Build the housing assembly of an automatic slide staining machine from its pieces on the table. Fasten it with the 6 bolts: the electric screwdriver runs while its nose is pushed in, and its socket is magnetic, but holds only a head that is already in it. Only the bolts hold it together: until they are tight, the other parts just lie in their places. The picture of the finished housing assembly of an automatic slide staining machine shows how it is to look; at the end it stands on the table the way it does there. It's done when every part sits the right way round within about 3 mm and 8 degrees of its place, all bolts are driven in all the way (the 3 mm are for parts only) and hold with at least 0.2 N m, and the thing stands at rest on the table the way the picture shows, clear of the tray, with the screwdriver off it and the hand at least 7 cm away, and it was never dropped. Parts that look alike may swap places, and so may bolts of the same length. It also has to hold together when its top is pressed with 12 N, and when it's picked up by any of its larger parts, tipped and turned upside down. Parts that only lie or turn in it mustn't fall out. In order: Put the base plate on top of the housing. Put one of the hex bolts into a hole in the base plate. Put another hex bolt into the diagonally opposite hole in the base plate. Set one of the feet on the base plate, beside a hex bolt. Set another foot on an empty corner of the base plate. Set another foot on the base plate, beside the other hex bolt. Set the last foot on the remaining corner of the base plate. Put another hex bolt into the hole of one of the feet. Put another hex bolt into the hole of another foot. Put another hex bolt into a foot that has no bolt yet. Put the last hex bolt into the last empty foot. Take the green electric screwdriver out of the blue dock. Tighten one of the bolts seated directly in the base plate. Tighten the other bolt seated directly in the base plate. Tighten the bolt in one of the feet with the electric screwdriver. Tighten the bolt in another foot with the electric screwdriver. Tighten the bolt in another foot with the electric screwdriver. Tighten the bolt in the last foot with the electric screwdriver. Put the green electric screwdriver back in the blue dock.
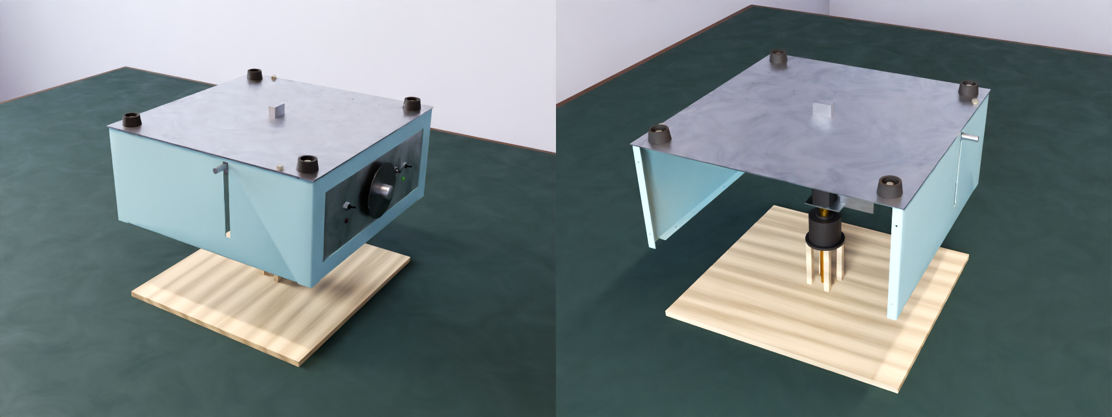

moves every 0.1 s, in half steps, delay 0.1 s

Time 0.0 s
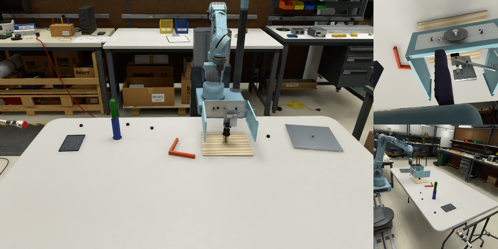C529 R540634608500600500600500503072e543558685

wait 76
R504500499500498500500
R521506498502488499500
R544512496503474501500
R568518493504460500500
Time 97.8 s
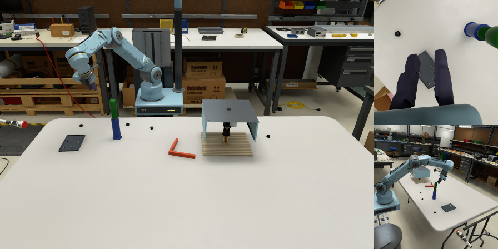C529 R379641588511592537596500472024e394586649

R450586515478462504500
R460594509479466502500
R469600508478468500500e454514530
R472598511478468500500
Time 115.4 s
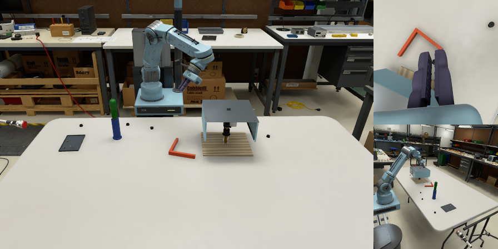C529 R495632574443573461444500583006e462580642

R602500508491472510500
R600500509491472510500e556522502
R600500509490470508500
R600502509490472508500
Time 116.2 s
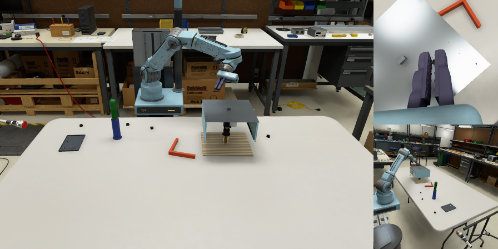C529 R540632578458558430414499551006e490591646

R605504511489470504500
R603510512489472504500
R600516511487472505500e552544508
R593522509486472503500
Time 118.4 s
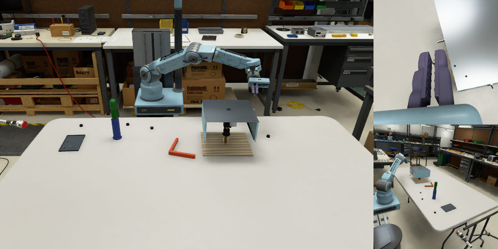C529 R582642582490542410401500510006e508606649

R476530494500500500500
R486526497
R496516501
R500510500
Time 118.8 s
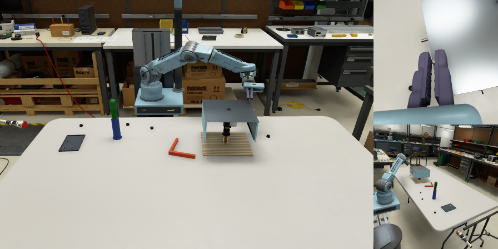C529 R577648581491542410401500510006e505606646

hold
hold
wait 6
R500502500
hold
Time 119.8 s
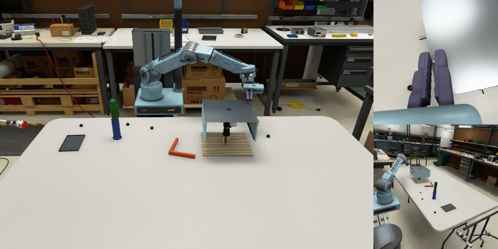C529 R577649581491542410401500510006e506606646

R502502499
R502504499
R501504502
R501504502
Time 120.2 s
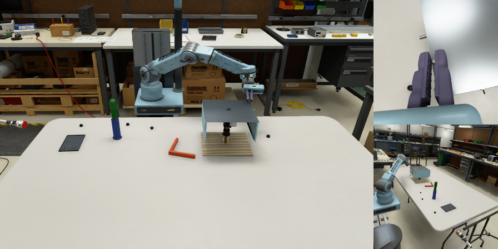C529 R577650581491542410401500510006e506606646

R501504502496500501500
R501502502485500501500
R500500504473500502500
R500500504467500504500
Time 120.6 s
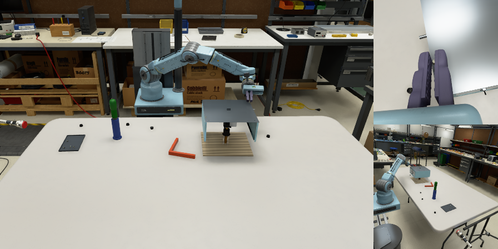C529 R577650581490532406401500510006e508607648

R501502502472500504500
R500502500484500502500
R500504500
hold
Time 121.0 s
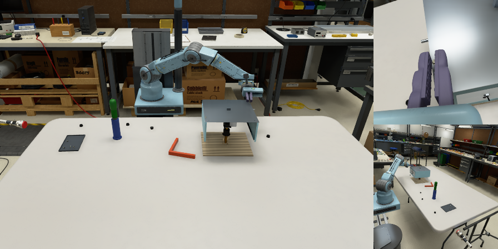C529 R578650582490519402401500510006e510608650

R499504498
hold
hold
R500500500500500500500
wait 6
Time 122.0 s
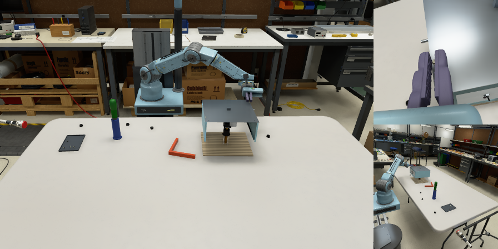C529 R578650582490518402401500510006e510608650

hold
hold
hold
hold
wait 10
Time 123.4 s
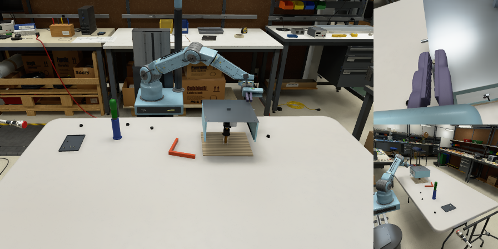C529 R578650582490519402401500510006e510608650

hold
hold
hold
hold
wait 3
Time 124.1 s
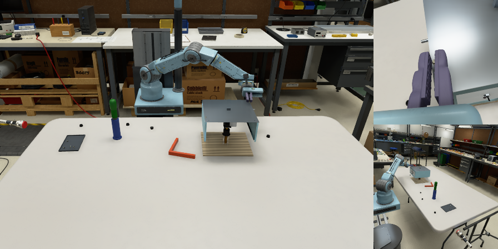C529 R578650582490519402401500510006e510608650

hold
hold
hold
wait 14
R499500498500500500514
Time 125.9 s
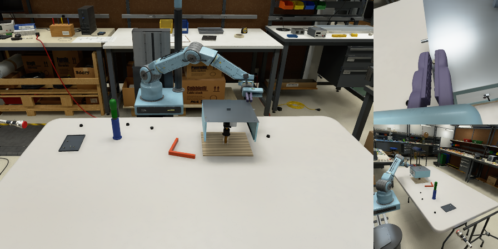C529 R578650582490519402401500510006e510608650

R499500498500500500507
hold
hold
R501498502
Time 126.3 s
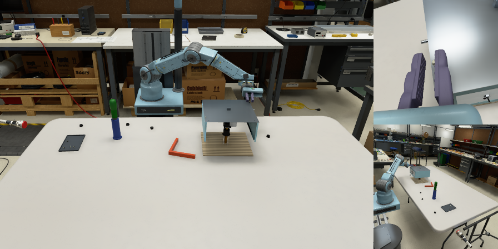C529 R577650581490518402401500510013e510608650

R500488504
R496476506
R483462511503502501500
R465456515506506500500
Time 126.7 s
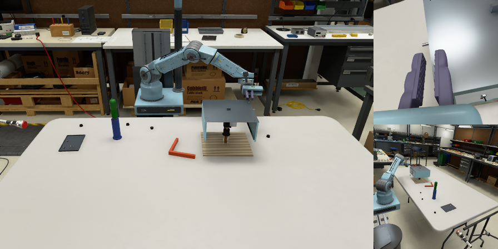C529 R576646583489519402401500511013e508604651

R436468518510512498500
R413488514514516497505e447446497
R402498512516520498500
R400498512516520496500
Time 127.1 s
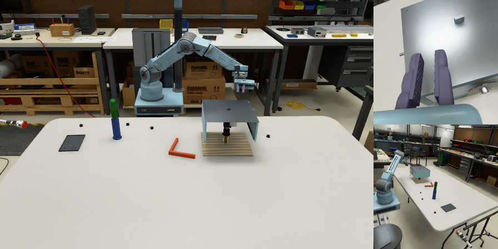C529 R559641586479528406402500521019e498592652

R402498514516520496500e438456496
R399500511516520496500
R401502510515520494500
R402502514515520494500
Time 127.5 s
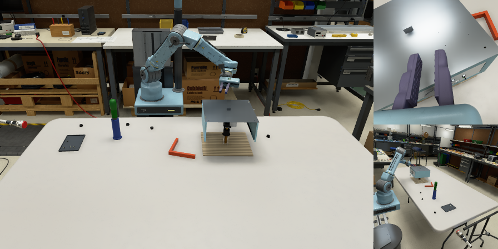C529 R537641589468539414406500535018e484582652

R400502512517520494500e434464502
R397500511517520494504
R399498511514520492500
R402498512514520492500e432468513
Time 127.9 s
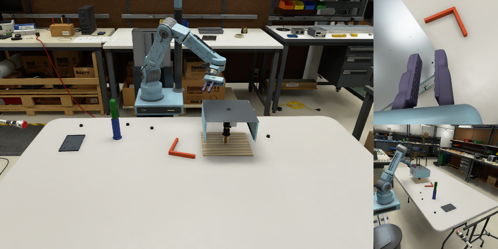C529 R515641592459551424412500548021e470574653

R402498512514520492500
R402498514514520491500
R403500516514518491500
R402502514514518491500e438474528
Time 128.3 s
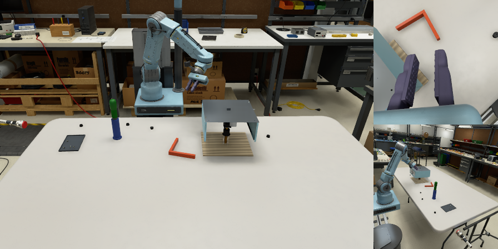C529 R493641595452561437420500560022e456567659

R404502511513520489500
R405502510513520489504
R404502513511518489500
R402504514511518489500
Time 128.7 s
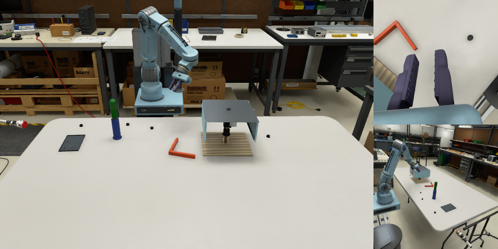C529 R472642597450570449429500571025e444562667

R400502512511520489500
R401500510510520488500
R402500512510518488500
R399498511510518488500
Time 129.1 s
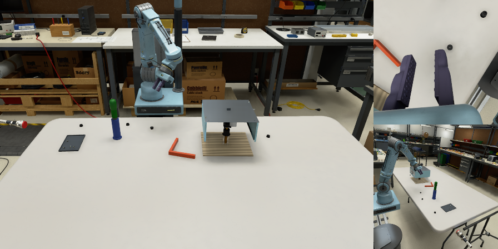C529 R450642600450578463440500580026e438559677

R405498510510518486500
R408502512508518486504
R409506513508518486500
R410510511508520486500e473500508
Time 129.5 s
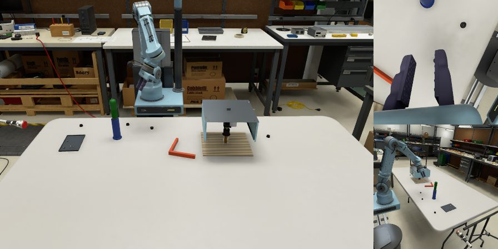C529 R429643603454585475452500588030e435557683

R408512512508520486500
R402520512507520485500
R404526513505518485500
R410530511505518485500
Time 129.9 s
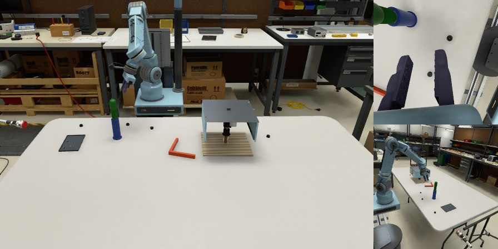C529 R408647605461591486466500594030e427558682

R414536509505520485500
R413544507504520483505
R416548509502518484500
R417550512503518486500
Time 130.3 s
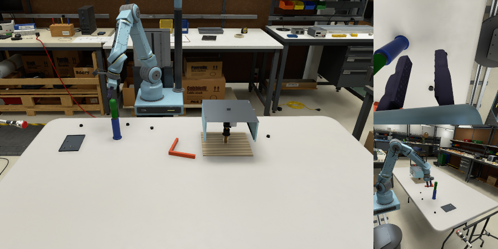C529 R389656607472596494480500598035e415562677

R419550512503518486500e426528481
R420550509502518484500
R419552512501518485500
R421552511501518485500
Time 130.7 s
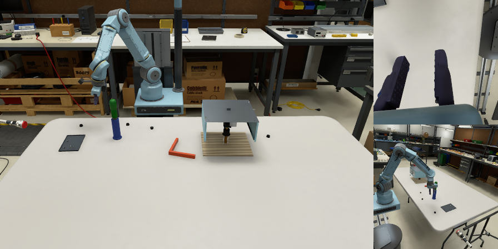C529 R371667610482598499494500600035e399569673

R417552508501518485500
R416550504499518485500
R420546505499518485500
R426542507499516487504
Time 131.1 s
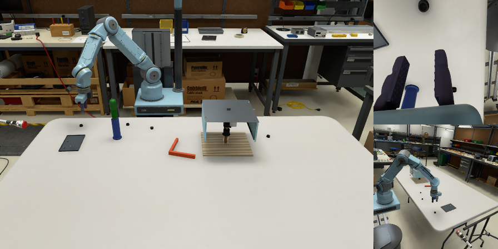C529 R353678611494600501508500600035e383580671

R442536505498512490500
R463524503497508493500
R481512501499504496497
hold
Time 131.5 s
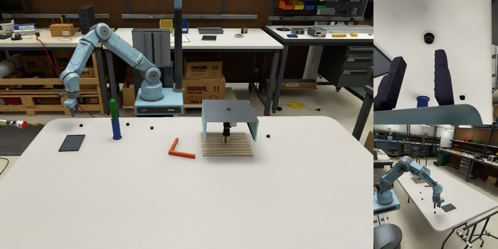C529 R343684612500600500514500599039e375586671

R500500500
hold
hold
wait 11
R500500500501500502503
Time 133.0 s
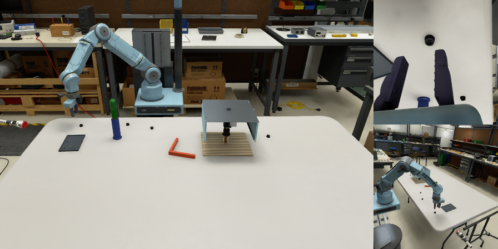C529 R343684612500600500514500599036e375586671

R500504500500500506500
R504510499503500514497
R505516496504500522500
R507518495504500526493
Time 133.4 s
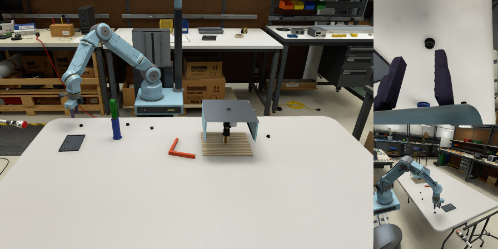C529 R344686612490599502515500599035e378585668

R506520498505500530500
R507522497506500532500
R509522495505500535500
R507522497505500535497
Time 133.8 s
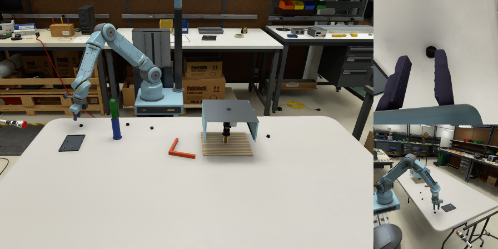C529 R345691611467594505515500599032e389583657

R509520496506500532500
R509520496505500530500e550512445
R507522495504498526500
R506526498503498520500
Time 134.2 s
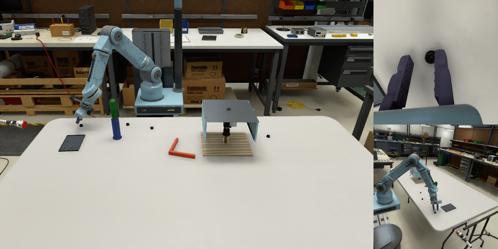C529 R347696610448585508515500599029e399585645

R504526499502500512500
R501526502500500504503
R500518500
R500506500500500500496
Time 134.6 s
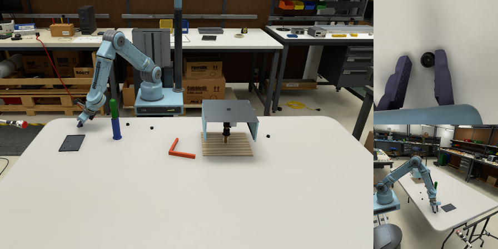C529 R348701610443582508514500599033e401589640

R500500500
hold
R500500500500500500493
hold
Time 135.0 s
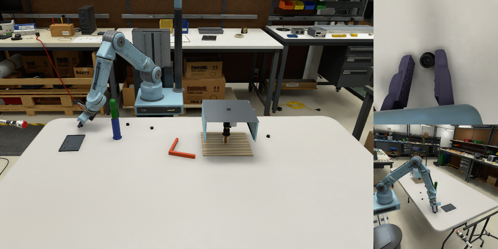C529 R348701610443582508515500599020e401589640

R500500500500500500480
hold
hold
hold
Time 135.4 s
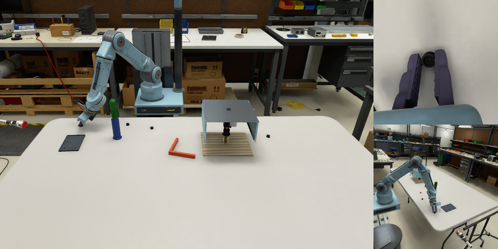C529 R348701610443582508515500599018e401589640

hold
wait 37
R498494501
R498484501
R500478500
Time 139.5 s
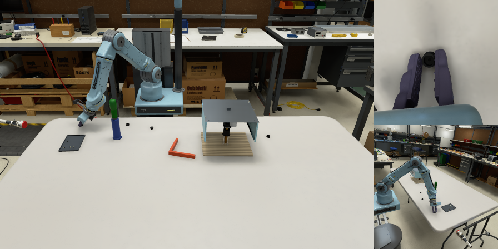C529 R347699610443582508515500599017e401588641

R500480500
R502474499500498500500
R507460497500494500500
R515440494500488500500
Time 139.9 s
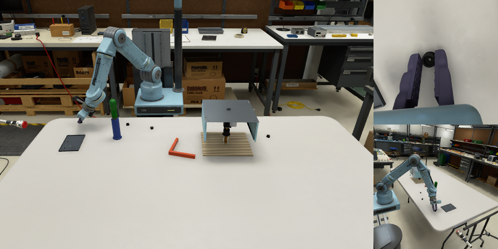C529 R348693610443582507512500599017e403584645

R522422490500482500500
R527408487502478499500
R529404487502476499500
R529404487500476500500
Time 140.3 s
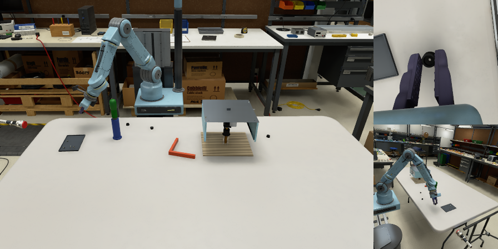C529 R354674607443582498496500600017e410572657

R528402489500476500500
R529402487500476500500
R532404483500474500500
R540414481499474498500
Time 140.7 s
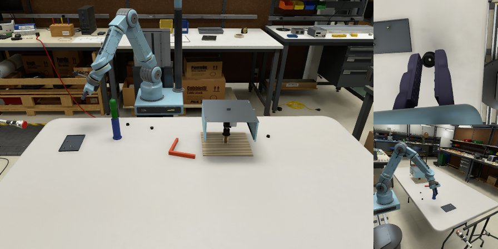C529 R361652604444582487477500597017e418563671

R549422477499472498500
R563434474500472500500
R576452469500472500500
R587470465500472500500
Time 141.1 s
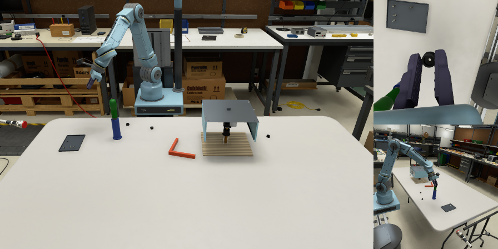C529 R374637599448582475457500590017e425559680

R589484464500474500500
R593494463502474499500
R595500462502476499500
R597502463500476500500
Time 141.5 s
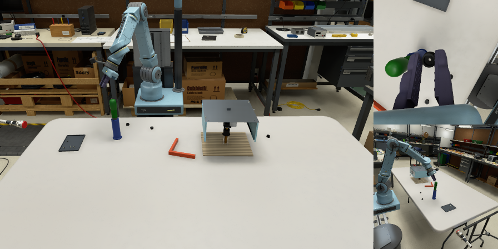C529 R395635591454582466440499580017e430558681

R596500466500476500500
R596500466499476498500
R593502463499476498500
R595504462500476500500
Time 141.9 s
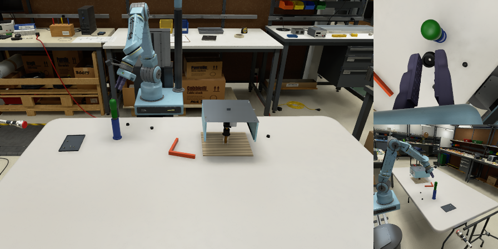C529 R416635583461582458427500568017e433559678

R595502462500476500500e502508471
R596500459500476500500
R594500460500476500500
R596500459500474500500
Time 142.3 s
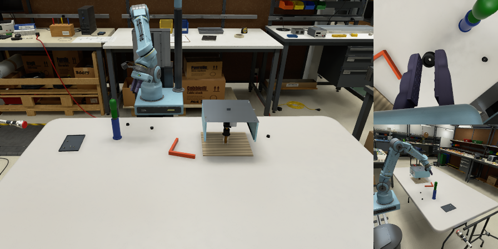C529 R437636574469582452415499553017e434561671

R594500460499474498500
R592502461499476498500
R593502463498476501500
R593502463498476501500
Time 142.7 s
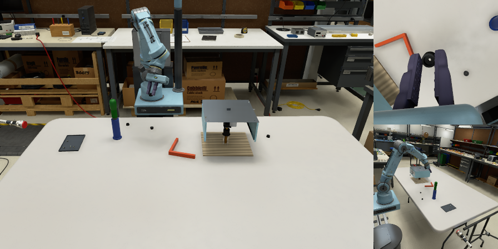C529 R458636565479582447407500537017e437565662

R596500461500476500500
R596500461500474500500
R597500463499474498500
R595500464499476498500
